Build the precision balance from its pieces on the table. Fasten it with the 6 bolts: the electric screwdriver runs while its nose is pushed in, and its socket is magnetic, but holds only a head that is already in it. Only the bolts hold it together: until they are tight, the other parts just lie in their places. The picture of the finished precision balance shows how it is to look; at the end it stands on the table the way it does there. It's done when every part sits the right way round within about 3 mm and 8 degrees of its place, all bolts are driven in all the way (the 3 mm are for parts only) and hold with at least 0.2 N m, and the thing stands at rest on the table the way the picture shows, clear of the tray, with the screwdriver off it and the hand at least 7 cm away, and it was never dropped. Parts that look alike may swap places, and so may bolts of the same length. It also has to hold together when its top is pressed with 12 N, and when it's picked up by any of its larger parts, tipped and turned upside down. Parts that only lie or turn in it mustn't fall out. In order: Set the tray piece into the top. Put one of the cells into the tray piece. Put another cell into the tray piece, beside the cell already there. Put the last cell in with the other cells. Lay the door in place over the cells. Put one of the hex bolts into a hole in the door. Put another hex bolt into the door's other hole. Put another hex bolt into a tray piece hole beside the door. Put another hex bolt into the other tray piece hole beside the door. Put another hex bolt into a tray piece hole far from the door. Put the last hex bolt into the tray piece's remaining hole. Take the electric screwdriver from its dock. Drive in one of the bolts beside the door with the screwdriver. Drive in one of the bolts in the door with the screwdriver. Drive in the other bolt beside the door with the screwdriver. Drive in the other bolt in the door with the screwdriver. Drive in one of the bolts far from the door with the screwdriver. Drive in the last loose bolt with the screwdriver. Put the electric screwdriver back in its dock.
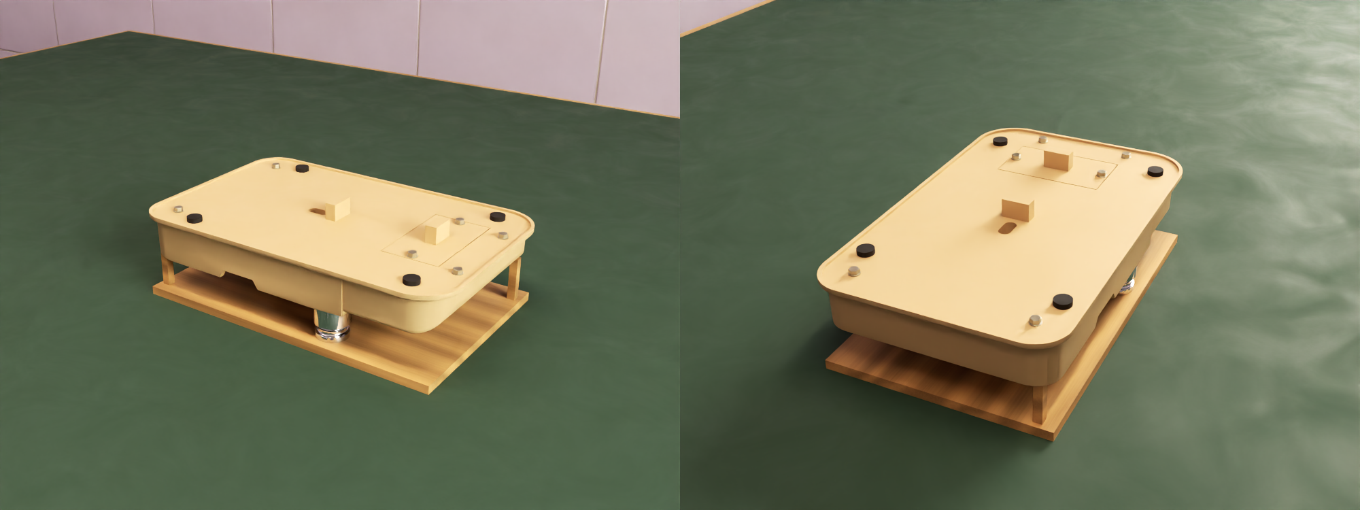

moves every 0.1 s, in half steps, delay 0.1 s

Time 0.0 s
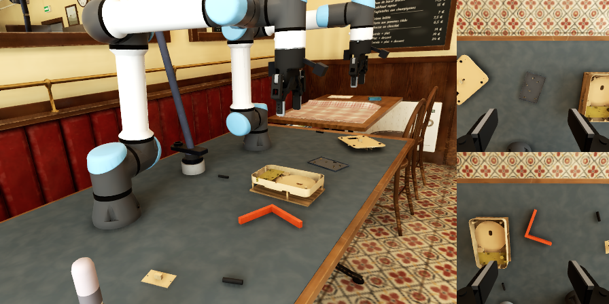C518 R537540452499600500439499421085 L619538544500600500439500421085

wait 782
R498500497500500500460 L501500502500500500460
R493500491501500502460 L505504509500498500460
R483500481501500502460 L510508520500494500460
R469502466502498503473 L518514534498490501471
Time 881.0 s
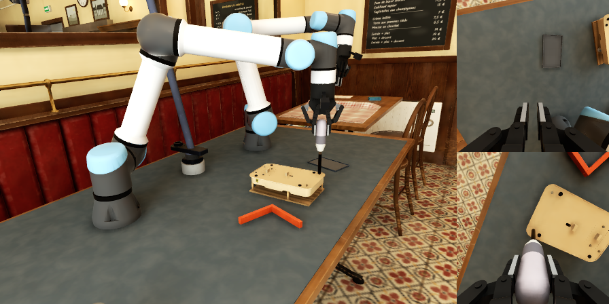C518 R573568500500600501402500519033 L621542606484597480421475444011

hold
R501510502
R500510500
R500510500
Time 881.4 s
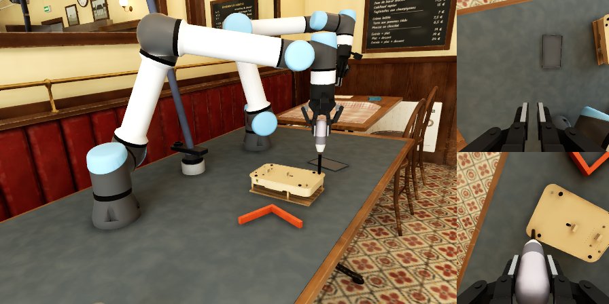C518 R573569500500600501402500519033 L621542606484597480421475444011

R500510500
hold
hold
R500510500
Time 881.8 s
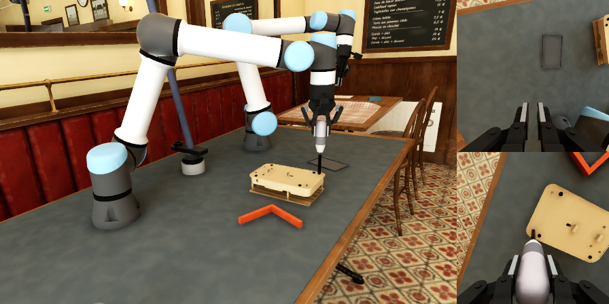C518 R573569500500600501402500519033 L621542606484597480421475444011

R500512500
hold
hold
hold
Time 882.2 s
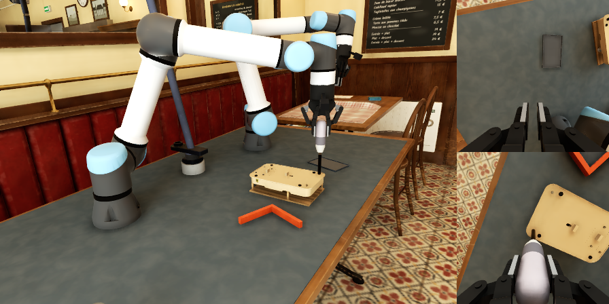C518 R573569500501600501402500519033 L621542606484597480421475444011

hold
hold
R501512502
hold
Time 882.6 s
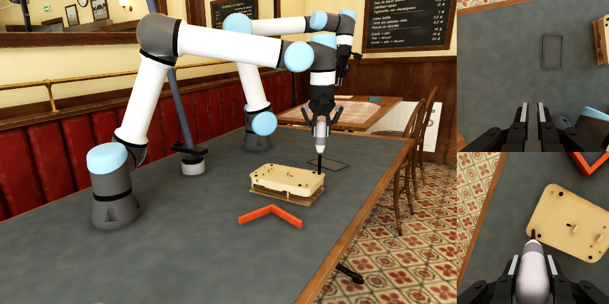C518 R573569500501600501402500519033 L621542606484597480421475444011

hold
hold
hold
hold
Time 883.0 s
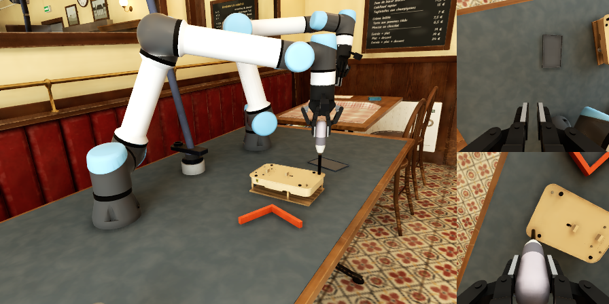C518 R573569500500600501402500519033 L621542606484597480421475444011

hold
hold
R500512500
hold
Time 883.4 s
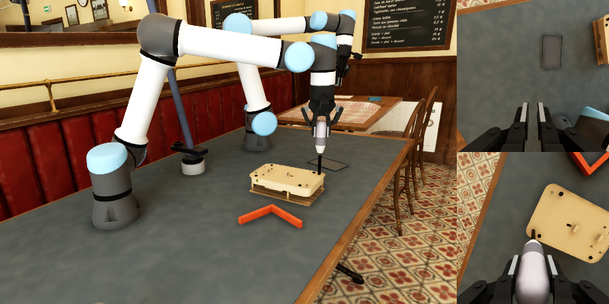C518 R573569500500600501402500519033 L621542606484597480421475444011

hold
hold
hold
hold
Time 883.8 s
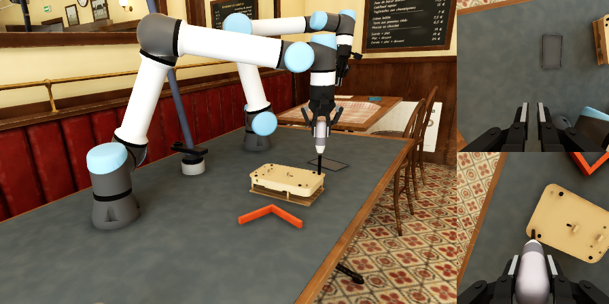C518 R573569500500600501402500519033 L621542606484597480421475444011

hold
hold
hold
hold
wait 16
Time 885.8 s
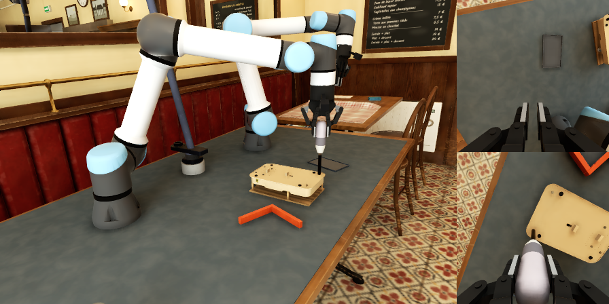C518 R573569500500600501402500519033 L621542606484597480421475444011

hold
hold
hold
hold
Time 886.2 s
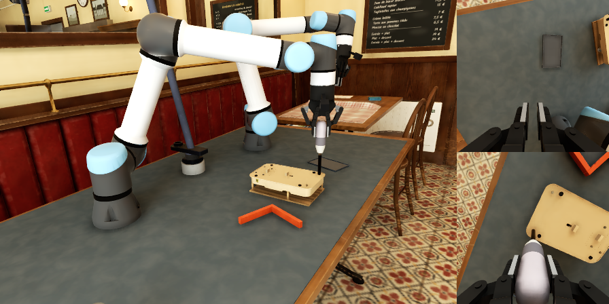C518 R573569500500600501402500519033 L621542606484597480421475444011

hold
hold
hold
hold
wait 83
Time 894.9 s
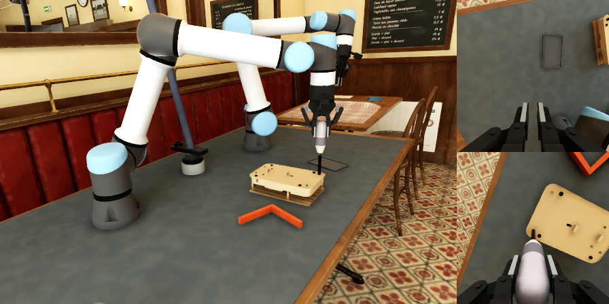C518 R573569500500600501402500519033 L621542606484597480421475444011

hold
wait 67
R500510500
R496506495503500498500
R493498491506500495500
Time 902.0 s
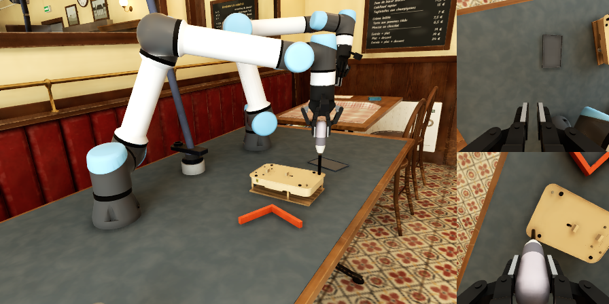C518 R573569500501600501402500519033 L621542606484597480421475444011

R487498483511500491500
R483502475514500489500
R481506472517500487500
R480506470517500487500
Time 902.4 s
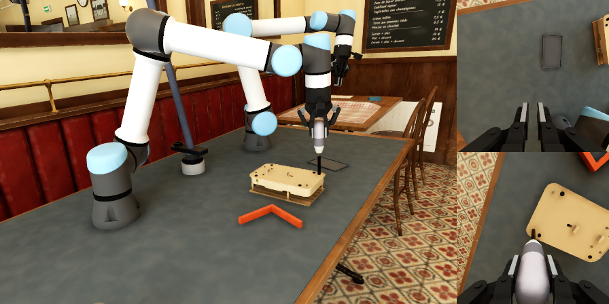C518 R570569496509599512402506519033 L621542606484597480421475444011

R480508470517500487500
R480512470519500485500
R481514472517500487500
R484514477514500489500
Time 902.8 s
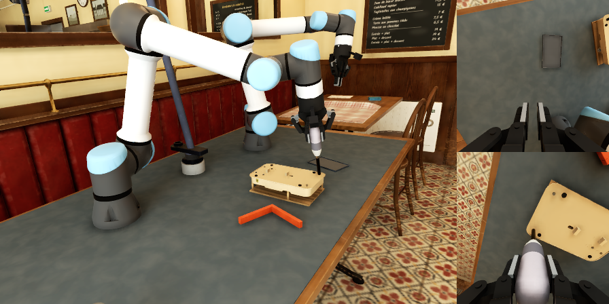C518 R565571489521593529403515521033 L621542606484597480421475444011

R489512483509500493500
R493510488506502495500
R495504494502502499500
R498498497498500501500
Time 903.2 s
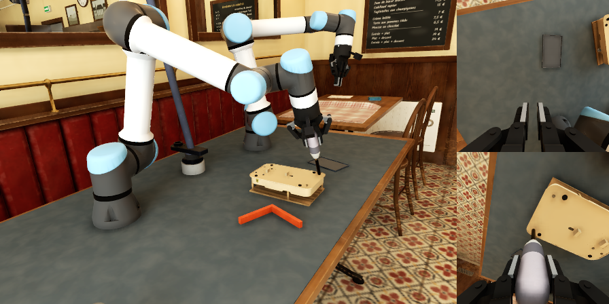C518 R563572486527588538405519523033 L621542606484597480421475444011

R499494498
R498488497
R499478498497500502500
R500472500495500504500
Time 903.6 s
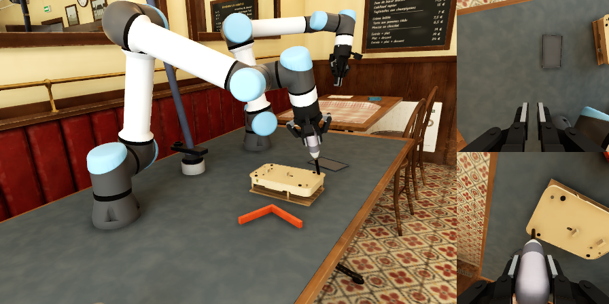C518 R562571485526589536404519523033 L621542606484597480421475444011

R499476498494500505500
R498484494492500506500
R489486483483500513500
R481486472472500522500
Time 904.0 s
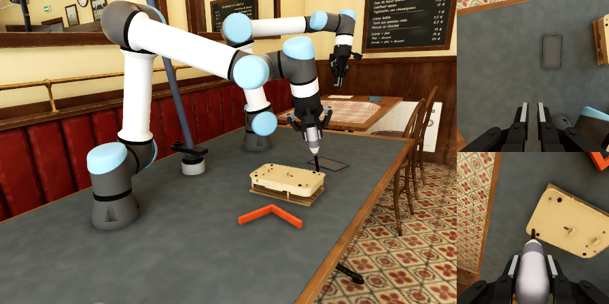C518 R562566484522593531404515522033 L621542606484597480421475444011

R479484466464500525500
R479484463462500527500
R485488474472500519500
R491496485484500512500
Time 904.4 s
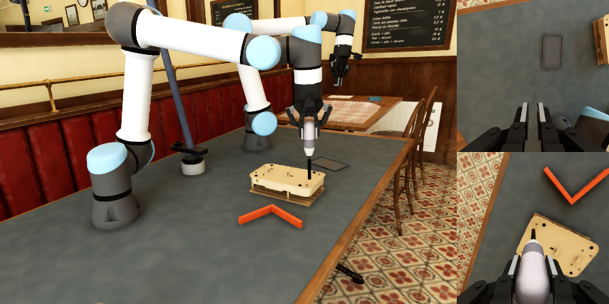C518 R557563477504600506402503519033 L621542606484597480421475444011

hold
R500500497
hold
hold
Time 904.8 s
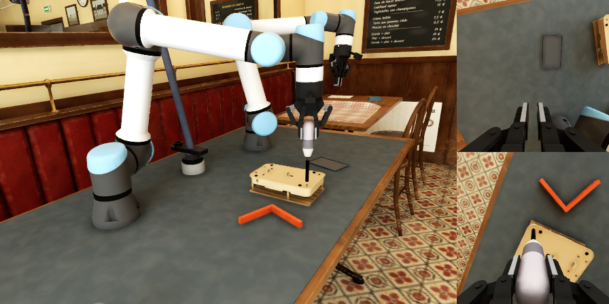C518 R556563476501600502402500519033 L621542606484597480421475444011

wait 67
R502502506
R504508512498500501500
R503512510
R502512506
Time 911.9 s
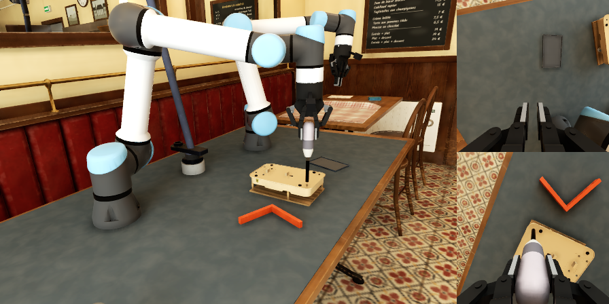C518 R557564477500600501402500519033 L621542606484597480421475444011

R501508504
R501506502
hold
hold
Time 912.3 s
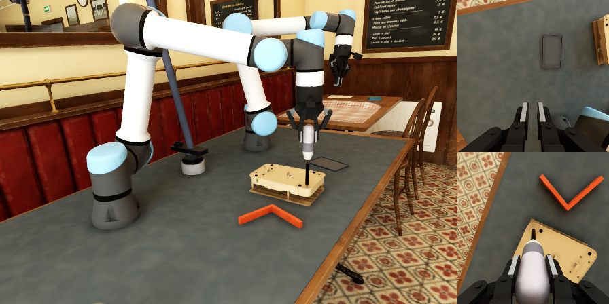C518 R557567478500600501402500519033 L621542606484597480421475444011

hold
hold
hold
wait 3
R500500500
